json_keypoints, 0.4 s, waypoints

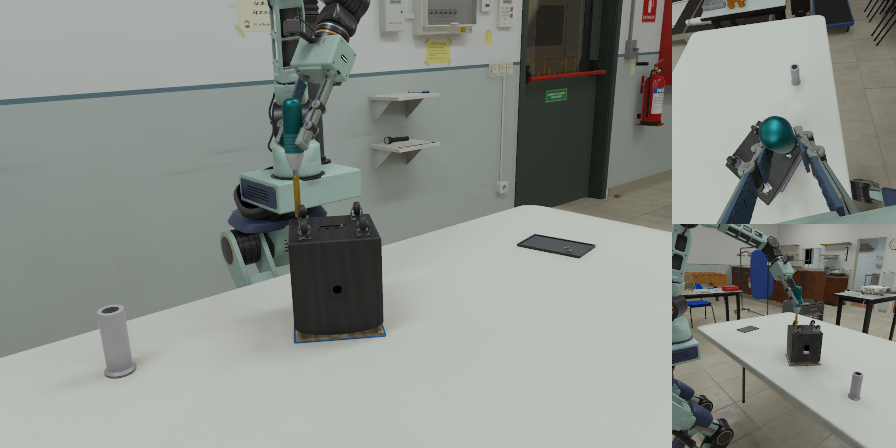R 493 -284 1085, 15 -56 -82, -97 -26 0, 35. Base. Camera 1351 -810 1216, -79 55 -28, 59 81 -5
{"arm": {"points": [475.0, -217.6, 1183.5, 518.9, -277.4, 1085.3, 466.1, -291.4, 1085.4]}, "base": [0.0, 0.0, 0.000]}

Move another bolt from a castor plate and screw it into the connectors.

{"arm": {"points": [476.0, -215.2, 1184.2, 515.1, -275.2, 1085.3, 471.6, -286.7, 1085.3]}, "base": [-0.1, -0.5, 0.000]}
